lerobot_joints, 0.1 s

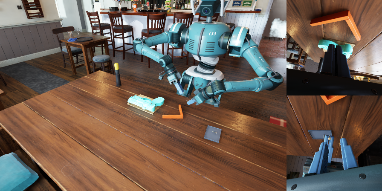R joints 82 33 -94 105 -86 50 140, 425 19 938, 0 57 -82, -95 -25 -18, 24. L joints 52 44 -65 98 -80 65 -56, 437 85 886, -10 -68 -73, 99 -10 -4, 2. Torso joints 407. Base. Camera 1279 373 1443, -69 -52 -51, -59 80 -3
{"right_j1.pos": 82.5, "right_j2.pos": 32.6, "right_j3.pos": -94.3, "right_j4.pos": 104.8, "right_j5.pos": -85.6, "right_j6.pos": 50.3, "right_j7.pos": 139.7, "right_grip.pos": 22, "left_j1.pos": 52.1, "left_j2.pos": 44.4, "left_j3.pos": -64.7, "left_j4.pos": 97.6, "left_j5.pos": -80.4, "left_j6.pos": 65.0, "left_j7.pos": -55.8, "left_grip.pos": 2, "t1.pos": 406.6, "forward.pos": 0.0, "left.pos": 0.0, "turn_left.pos": 0.0}

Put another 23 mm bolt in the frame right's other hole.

{"right_j1.pos": 82.4, "right_j2.pos": 32.6, "right_j3.pos": -94.3, "right_j4.pos": 104.7, "right_j5.pos": -85.6, "right_j6.pos": 50.3, "right_j7.pos": 139.7, "right_grip.pos": 22, "left_j1.pos": 49.8, "left_j2.pos": 43.4, "left_j3.pos": -63.0, "left_j4.pos": 98.4, "left_j5.pos": -77.4, "left_j6.pos": 62.2, "left_j7.pos": -56.2, "left_grip.pos": 0, "t1.pos": 406.7, "forward.pos": 0.0, "left.pos": -0.1, "turn_left.pos": 0.0}
